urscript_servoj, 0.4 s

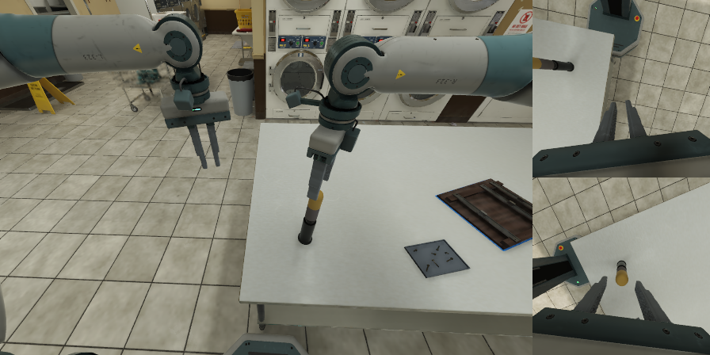R joints 109 32 -91 121 -71 89 28, 472 -106 264, 0 0 -100, 87 -49 0, 65. L joints 114 39 -97 114 -70 90 -86, 521 170 284, 0 0 -100, -34 94 0, 21. Torso joints 638. Base. Camera 137 5 607, 72 4 -70, 5 -100 0
servoj([1.9103, 0.5650, -1.5964, 2.1149, -1.2474, 1.5593, 0.4820]) # right
rq_move(126) # right
servoj([1.9960, 0.6816, -1.7016, 1.9926, -1.2156, 1.5663, -1.5013]) # left
rq_move(213) # left
set_torso([0.638])
set_base([0.000, 0.000, 0.0000])

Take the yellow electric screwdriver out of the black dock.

servoj([1.7886, 0.5755, -1.6874, 2.1661, -1.4176, 1.4689, 0.5099]) # right
rq_move(144) # right
servoj([1.9990, 0.6811, -1.6998, 1.9904, -1.2119, 1.5693, -1.5025]) # left
set_torso([0.636])
set_base([0.000, 0.000, 0.0001])
